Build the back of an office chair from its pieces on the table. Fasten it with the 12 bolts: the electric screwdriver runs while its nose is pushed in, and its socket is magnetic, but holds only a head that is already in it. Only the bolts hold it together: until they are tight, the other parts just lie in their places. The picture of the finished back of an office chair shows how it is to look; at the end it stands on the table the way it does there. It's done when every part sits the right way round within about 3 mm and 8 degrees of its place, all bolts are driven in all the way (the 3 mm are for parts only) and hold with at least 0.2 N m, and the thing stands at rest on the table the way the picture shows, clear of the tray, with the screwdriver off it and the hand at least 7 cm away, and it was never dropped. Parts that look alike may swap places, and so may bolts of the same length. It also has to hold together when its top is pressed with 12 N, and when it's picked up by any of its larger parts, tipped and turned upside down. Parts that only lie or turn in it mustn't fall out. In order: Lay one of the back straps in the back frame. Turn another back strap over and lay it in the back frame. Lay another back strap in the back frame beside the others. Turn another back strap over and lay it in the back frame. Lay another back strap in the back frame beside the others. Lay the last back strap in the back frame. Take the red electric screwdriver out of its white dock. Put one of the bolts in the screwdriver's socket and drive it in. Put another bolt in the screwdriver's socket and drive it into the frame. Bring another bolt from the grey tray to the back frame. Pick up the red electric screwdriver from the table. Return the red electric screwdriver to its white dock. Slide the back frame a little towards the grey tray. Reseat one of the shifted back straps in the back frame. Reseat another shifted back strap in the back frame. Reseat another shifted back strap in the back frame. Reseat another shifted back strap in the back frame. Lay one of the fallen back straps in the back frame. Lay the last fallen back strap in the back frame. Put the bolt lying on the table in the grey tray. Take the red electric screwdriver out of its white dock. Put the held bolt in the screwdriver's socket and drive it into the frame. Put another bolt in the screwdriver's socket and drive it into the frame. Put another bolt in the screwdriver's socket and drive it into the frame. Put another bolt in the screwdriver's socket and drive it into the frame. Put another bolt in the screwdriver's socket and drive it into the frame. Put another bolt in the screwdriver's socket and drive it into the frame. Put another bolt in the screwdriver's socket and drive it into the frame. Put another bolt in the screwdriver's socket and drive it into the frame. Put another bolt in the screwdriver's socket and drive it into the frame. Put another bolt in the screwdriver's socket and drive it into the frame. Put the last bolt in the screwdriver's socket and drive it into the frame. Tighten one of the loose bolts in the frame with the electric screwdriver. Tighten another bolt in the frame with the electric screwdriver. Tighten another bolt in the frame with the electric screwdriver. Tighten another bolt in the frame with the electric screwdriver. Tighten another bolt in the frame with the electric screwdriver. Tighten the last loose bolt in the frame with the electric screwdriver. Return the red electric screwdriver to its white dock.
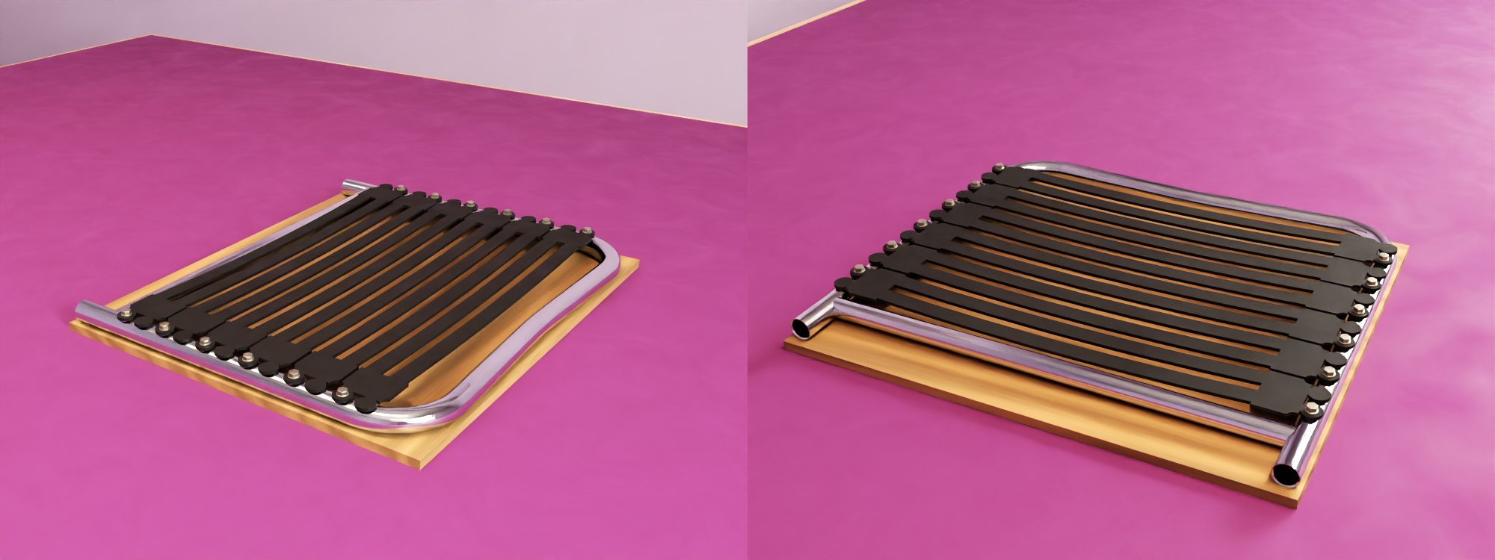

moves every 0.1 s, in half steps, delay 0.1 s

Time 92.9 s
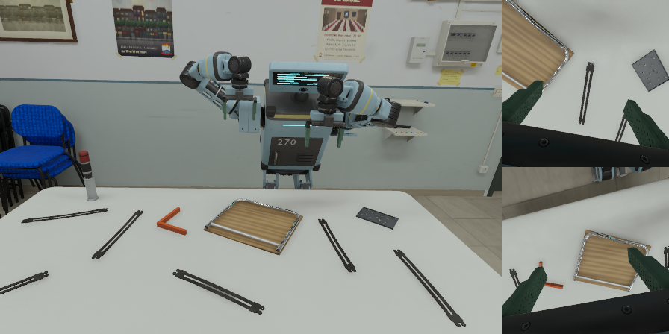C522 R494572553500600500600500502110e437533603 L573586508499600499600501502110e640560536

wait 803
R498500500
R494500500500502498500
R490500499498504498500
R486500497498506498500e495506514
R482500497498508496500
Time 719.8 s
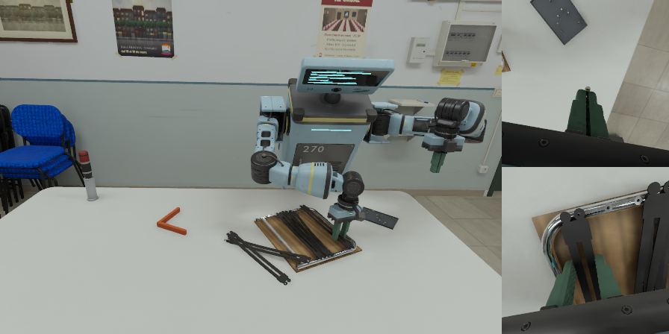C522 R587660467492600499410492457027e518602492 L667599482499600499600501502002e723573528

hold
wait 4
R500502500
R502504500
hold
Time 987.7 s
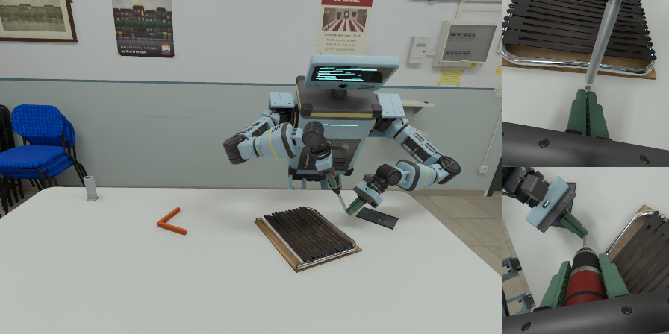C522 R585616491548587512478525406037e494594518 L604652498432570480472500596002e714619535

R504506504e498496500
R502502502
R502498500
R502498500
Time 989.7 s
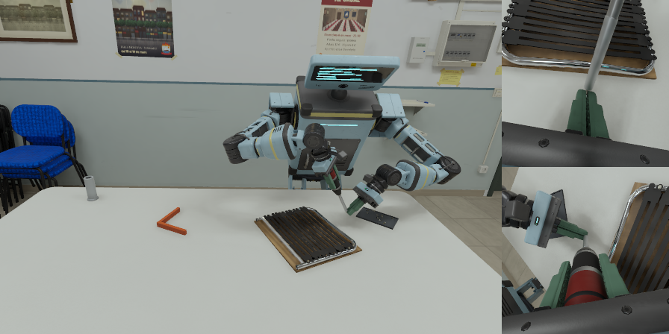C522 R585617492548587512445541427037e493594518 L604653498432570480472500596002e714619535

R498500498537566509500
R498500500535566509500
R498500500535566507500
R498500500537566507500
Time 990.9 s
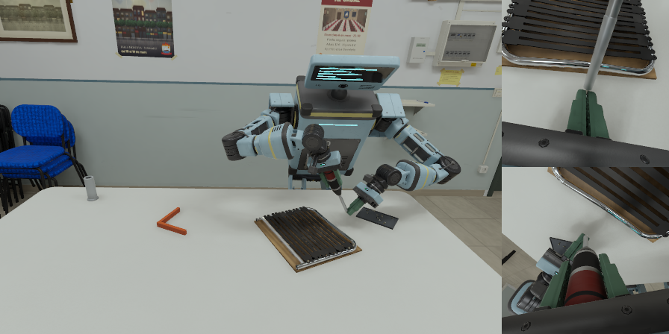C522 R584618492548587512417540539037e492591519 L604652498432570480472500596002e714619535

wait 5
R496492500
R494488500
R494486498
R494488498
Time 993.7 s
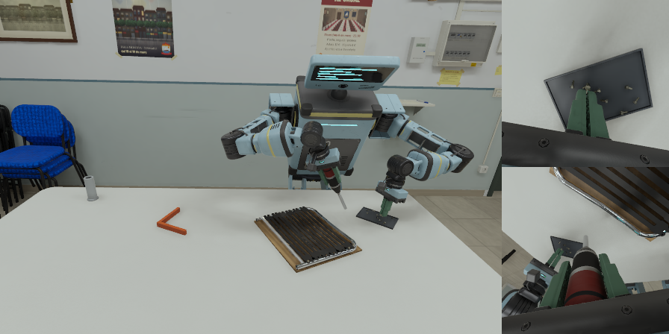C522 R583616491548587512417540539037e491590519 L646658504492600497464500593002e722605534

L526526504505500486500
L510522503
L502514500
L500506498
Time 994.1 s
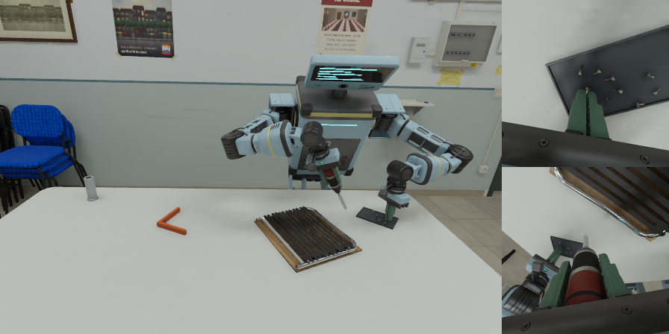C522 R583616491548587512417540539037e491590519 L651663505501600500463500593002e722605534

L500502500
hold
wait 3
L500502500500500500514
L500502500500500500507
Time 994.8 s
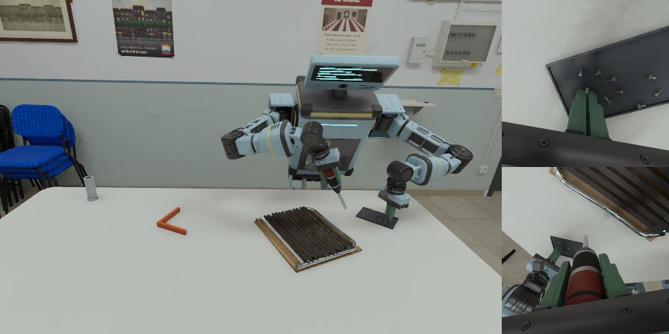C522 R583616491548587512417540539037e491590519 L651664505501600500463500593002e722606534

hold
hold
hold
hold
L500496500
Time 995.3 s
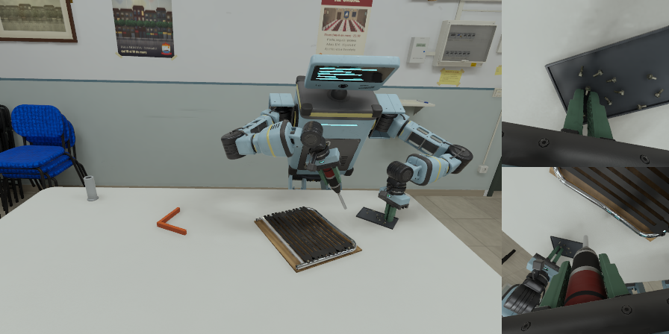C522 R583616491548587512417540539037e491590519 L651664505501600500463500593007e722606534

L500492500
L500488500
L500486502
L500482502
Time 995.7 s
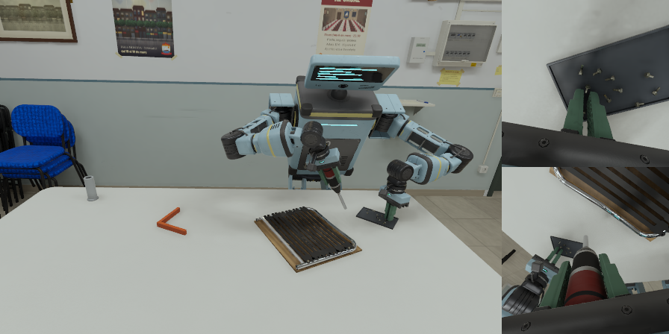C522 R583616491548587512417540539037e491590519 L651662505501600500464500593007e722605534

L500480500
L500482498
L500488500e502488496
L500492500
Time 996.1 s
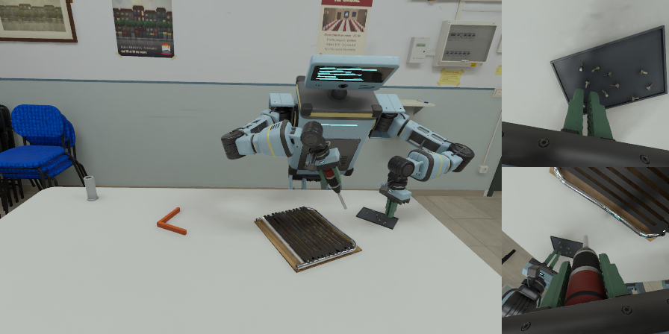C522 R583616491548587512417540539037e491590519 L651658505501600500463500593007e722604533

hold
hold
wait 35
L500498500
L500494500
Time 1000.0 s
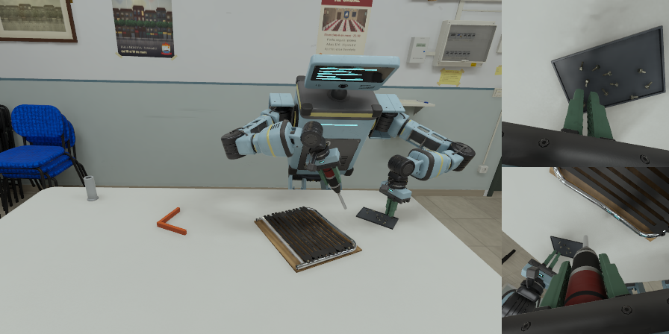C522 R583616491548587512417540539037e491590519 L651658505501600500463500593007e722602533

L502492502
L506494504
L508498503
L508502501
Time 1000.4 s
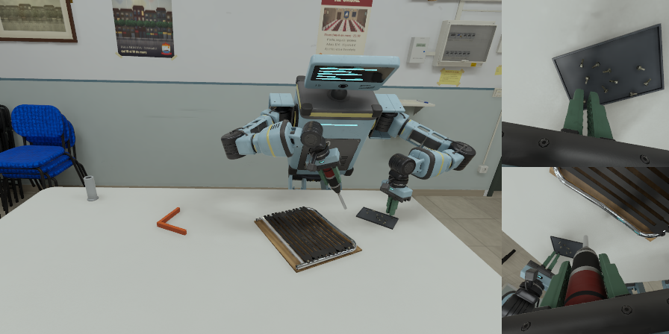C522 R583616491548587512417540539037e491590519 L652656505501600500463500593007e723602533

L508506503
L508508503500498500500
L504508504
L502504502
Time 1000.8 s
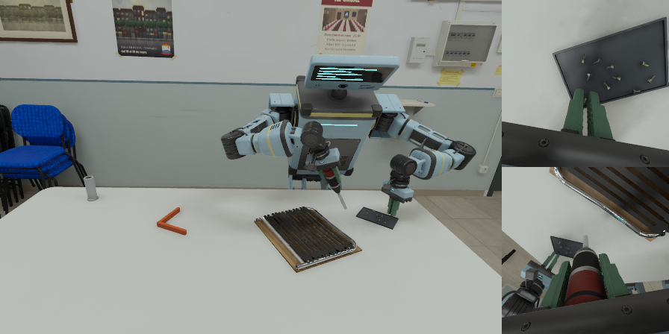C522 R583616491548587512417540539037e491590519 L653658506501600500463500593007e724602535

hold
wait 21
L498502500
L496506500
L494510498
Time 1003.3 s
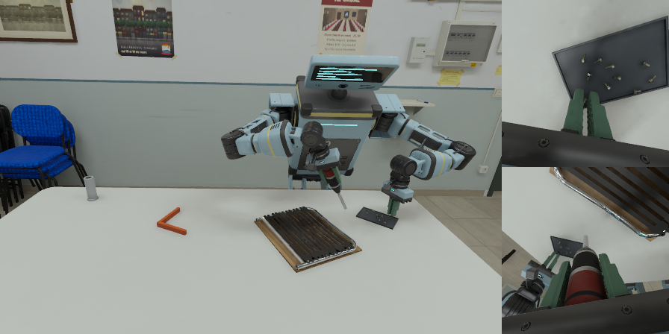C522 R583616491548587512417540539037e491590519 L653658506501600500463500593007e724602535

L490516495
L488522495
L490520497
L496516498
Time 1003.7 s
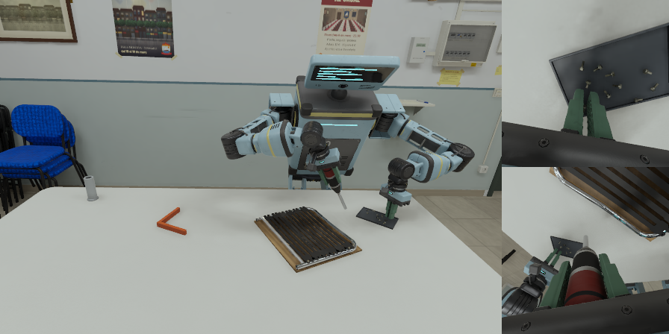C522 R583616491548587512417540539037e491590519 L651661505501600500463500593007e722604534

L498512500
hold
L500502500
hold
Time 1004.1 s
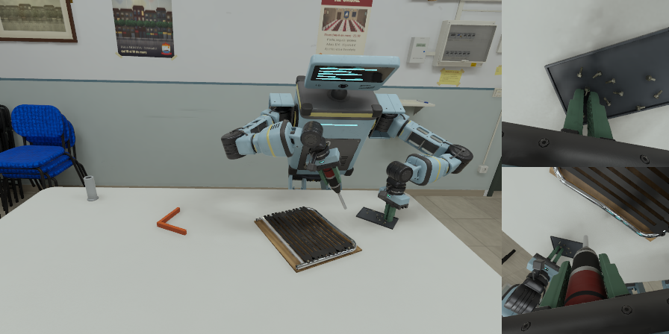C522 R583616491548587512417540539037e491590519 L650664505501600500463500593007e722605533

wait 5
L500500500500498500497
hold
hold
hold
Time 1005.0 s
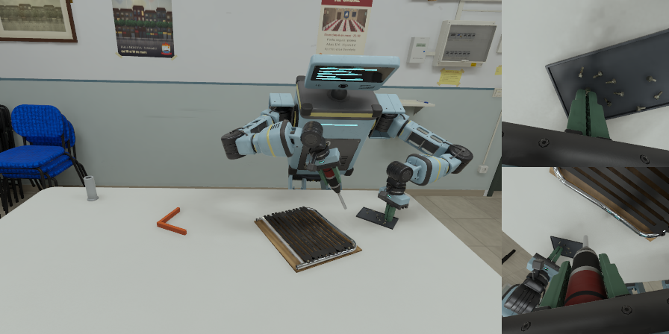C522 R583616491548587512417540539037e491590519 L650664505501600500462500592002e722605534

hold
L500502500500502500497
hold
hold
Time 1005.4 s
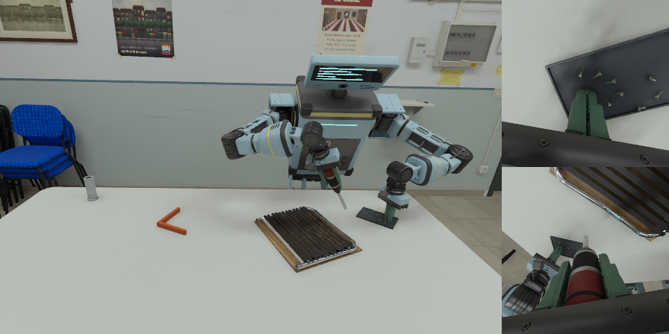C522 R583616491548587512417540539037e491590519 L650664505501600500463500593002e722605534

L500502502500498500505
hold
hold
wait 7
Le497528512
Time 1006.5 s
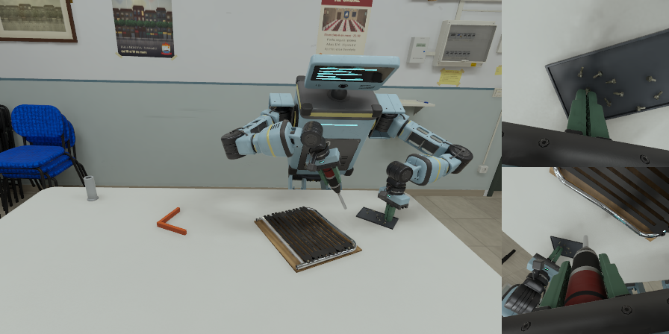C522 R583616491548587512417540539037e491590519 L650664505501600500462501592002e722605534

hold
hold
hold
hold
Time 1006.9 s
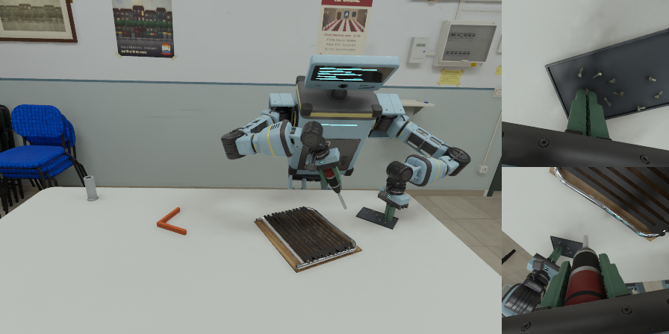C522 R583616491548587512417540539037e491590519 L650664505501600500462501592002e721609535

L500500500500500500490
R498496500500502500500 L500496500
R498492498502504500500 L498492498500502502500
R494488496504504500500 L486486497499502508500
R492486497504504500500 L470480496497502514500
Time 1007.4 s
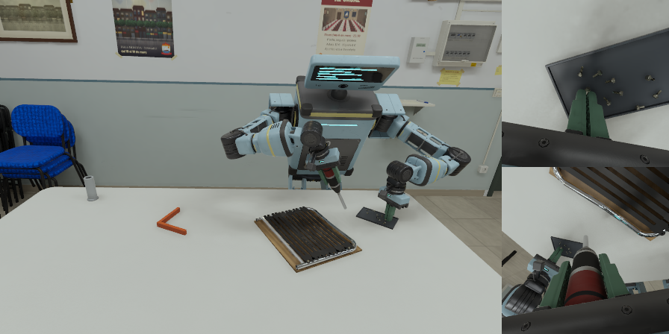C522 R582615491548587512418540540037e491589519 L650663505501600500462500593002e721609535

R494488498504504500500 L449480494494502523500
L429482492490504531500
L415482487487506539500
L406482479486506547500
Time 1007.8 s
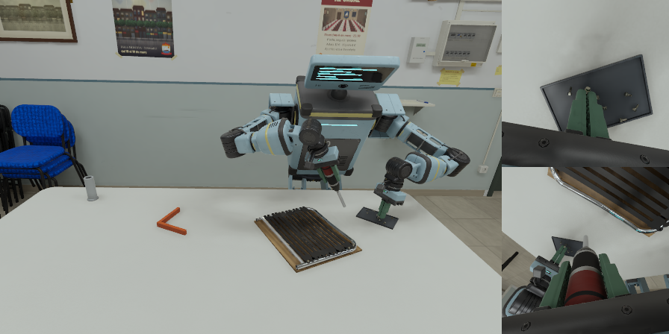C522 R581613491548587513419539543037e491588519 L639659503484599496464499593002e720610534

R498498500500502500500 L402482480484506549500
R498498498502504500500 L403480486482506550500
R502500498504504498500 L411482489484506545500
R506506500504504498500 L425484490485504539500e485528507
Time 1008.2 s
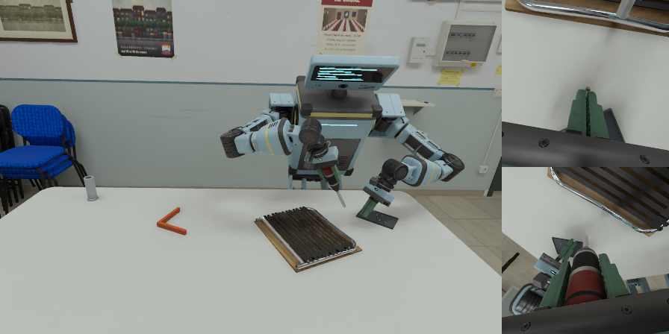C522 R581613491548587513419538545037e491588519 L618655499451586486470498595002e717617536

R508510499502502500500 L443488491490502529500
R506510502 L461492495493502519500
L480496500495502510500
R500500502
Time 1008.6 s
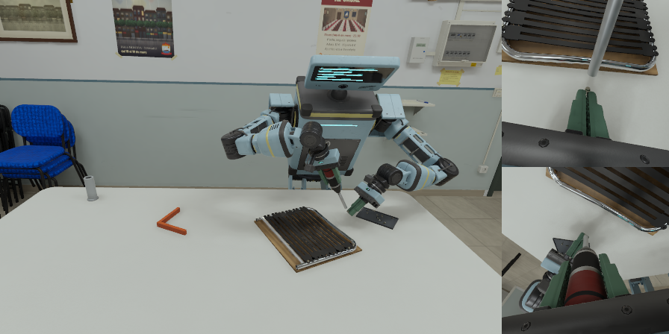C522 R582616490549586514420538547037e491590519 L605653497433571481473500596002e713622537

L500500500
hold
hold
R500498500
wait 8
R502504502
